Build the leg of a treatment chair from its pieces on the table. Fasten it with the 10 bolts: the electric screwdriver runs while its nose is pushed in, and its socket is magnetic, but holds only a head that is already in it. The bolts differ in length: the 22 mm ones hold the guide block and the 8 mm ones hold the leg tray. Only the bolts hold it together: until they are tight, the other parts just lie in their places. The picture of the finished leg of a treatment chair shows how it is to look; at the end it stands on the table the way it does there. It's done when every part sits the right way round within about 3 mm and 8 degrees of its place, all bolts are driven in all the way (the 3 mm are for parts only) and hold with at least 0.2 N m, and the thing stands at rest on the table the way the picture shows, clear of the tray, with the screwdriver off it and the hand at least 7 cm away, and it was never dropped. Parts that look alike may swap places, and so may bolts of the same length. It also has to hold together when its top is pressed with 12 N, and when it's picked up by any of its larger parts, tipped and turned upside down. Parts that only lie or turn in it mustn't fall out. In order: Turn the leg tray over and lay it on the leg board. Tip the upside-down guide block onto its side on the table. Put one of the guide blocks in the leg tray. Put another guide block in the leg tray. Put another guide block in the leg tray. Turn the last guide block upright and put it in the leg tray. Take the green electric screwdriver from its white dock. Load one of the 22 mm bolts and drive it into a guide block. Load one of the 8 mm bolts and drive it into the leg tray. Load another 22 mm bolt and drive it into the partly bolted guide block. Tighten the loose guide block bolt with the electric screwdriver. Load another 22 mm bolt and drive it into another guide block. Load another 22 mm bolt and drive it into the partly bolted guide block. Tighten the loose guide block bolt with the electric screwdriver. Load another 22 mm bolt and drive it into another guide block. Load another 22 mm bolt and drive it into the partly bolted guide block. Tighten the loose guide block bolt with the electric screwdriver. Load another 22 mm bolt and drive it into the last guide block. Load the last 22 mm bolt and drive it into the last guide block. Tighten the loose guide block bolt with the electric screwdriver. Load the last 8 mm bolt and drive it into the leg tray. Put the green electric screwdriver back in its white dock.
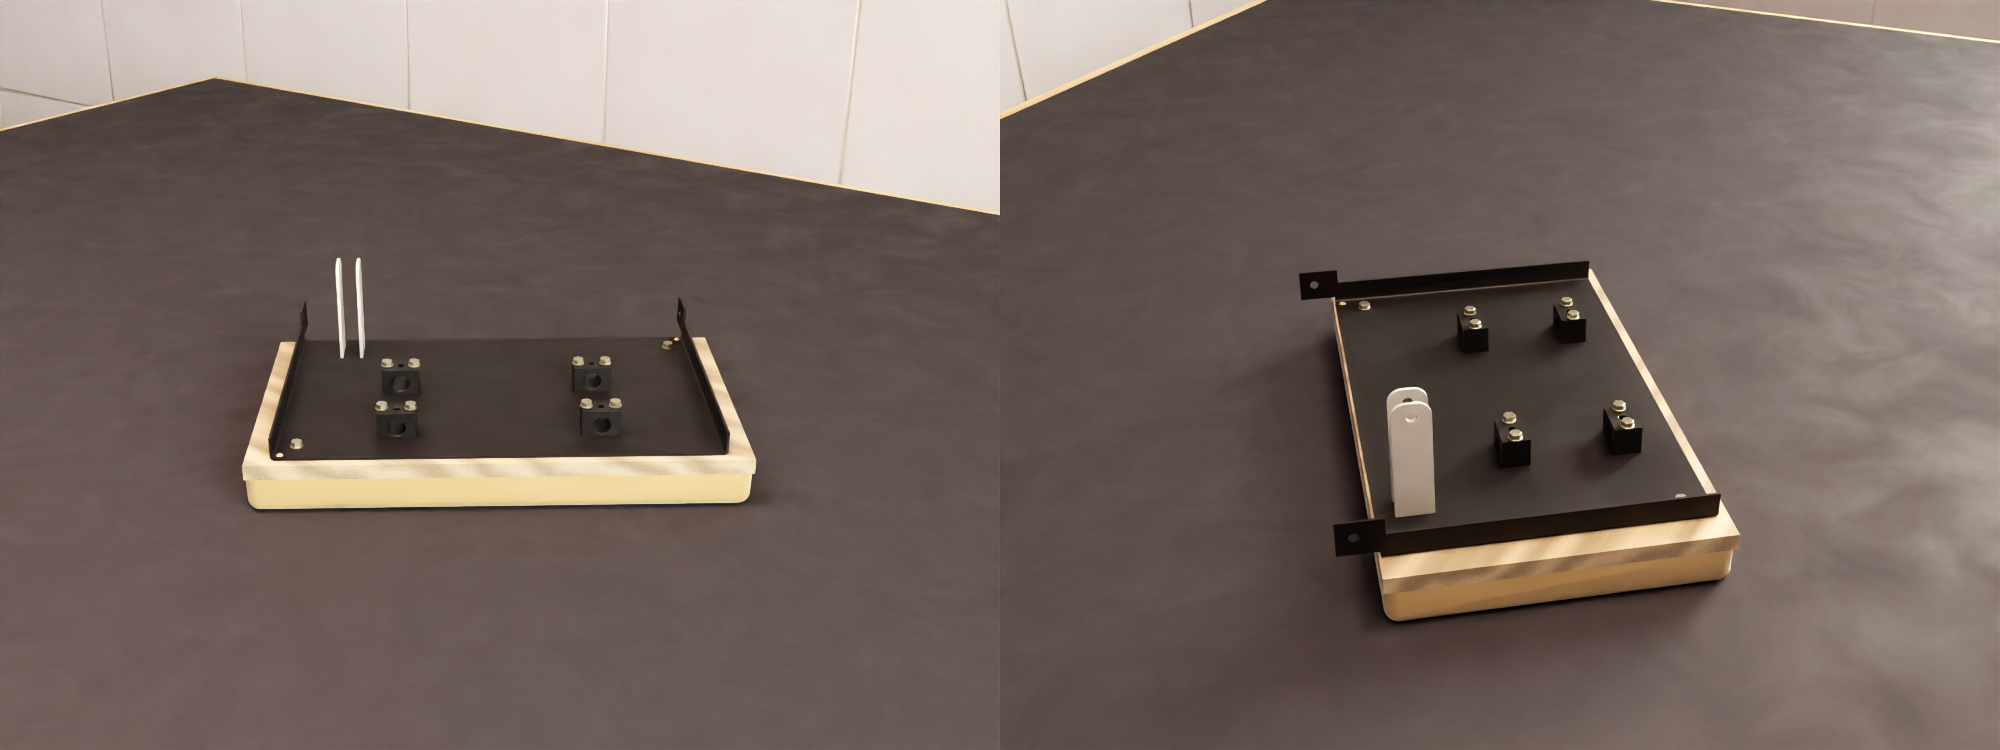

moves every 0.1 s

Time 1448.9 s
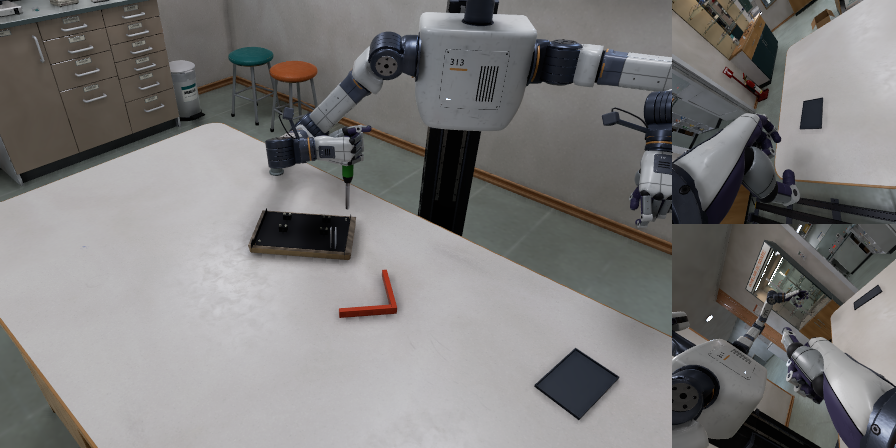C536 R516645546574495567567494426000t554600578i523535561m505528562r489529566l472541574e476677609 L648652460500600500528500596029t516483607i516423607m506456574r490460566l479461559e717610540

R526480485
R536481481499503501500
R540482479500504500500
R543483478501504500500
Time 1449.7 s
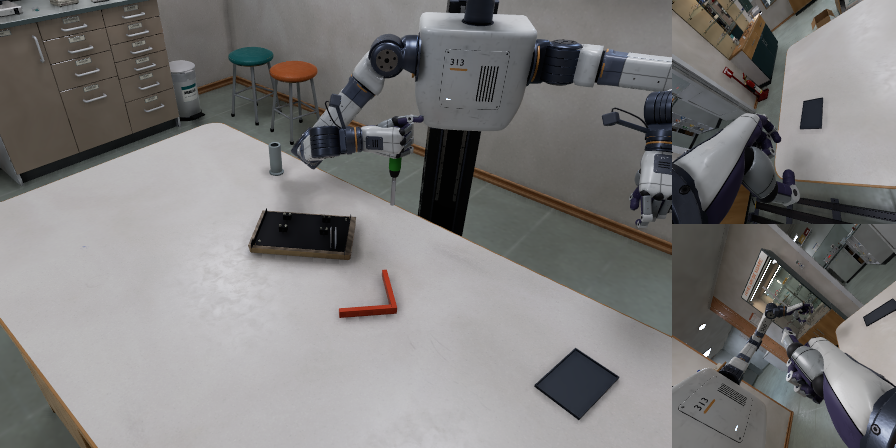C536 R544633531578494562562494422000t554600578i523535561m505528562r489529566l472540574e479681590 L648652460500600500528500596029t516483607i516423607m506456574r490460566l479461559e717610540

R542484477501505500500
R535486481
R525489486500503499500
R514493492
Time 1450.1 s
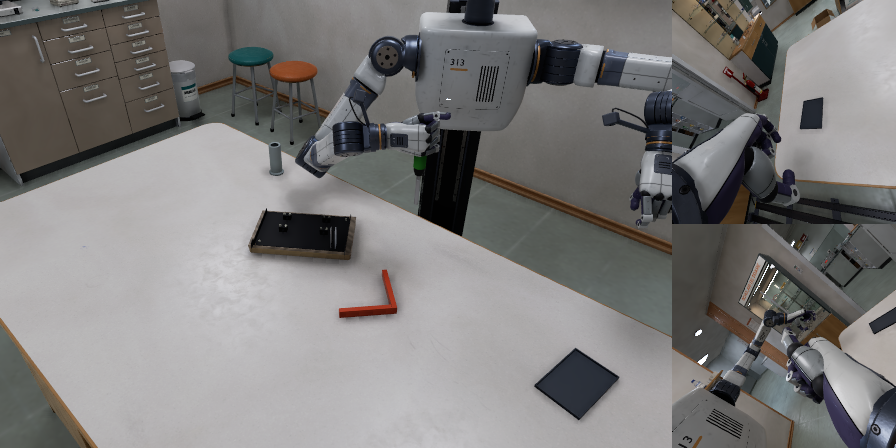C536 R558627523580493559559495419000t554600578i523535561m505528562r489529566l472540574e482681578 L648652460500600500528500596029t516483607i516423607m506456574r490460566l479461559e717610540

R506497497500502500500
hold
hold
hold
hold
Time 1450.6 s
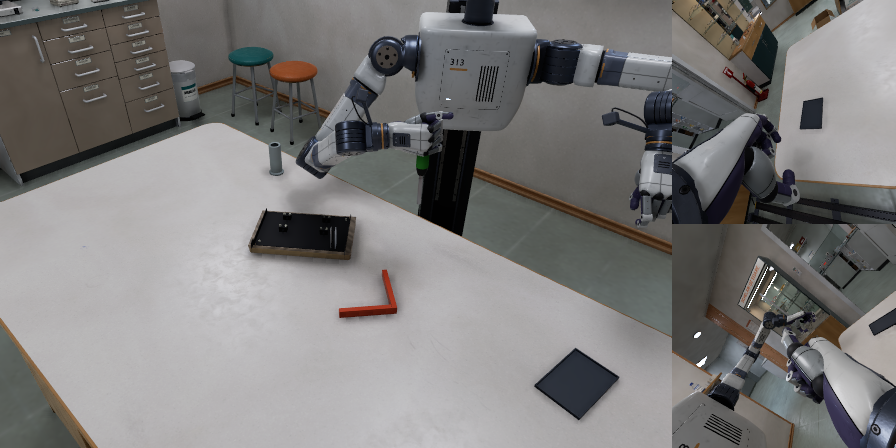C536 R559627522581492558558495418000t554600578i523535561m505528562r489529566l472540574e483682577 L648652460500600500528500596029t516483607i516423607m506456574r490460566l479461559e717610540

R500495500e498494501 L500496500
R500487500e498486501 L500488500e500487500
R500479501e499477501 L500478500e500478500
R500473501e500472500 L500472501e500472500
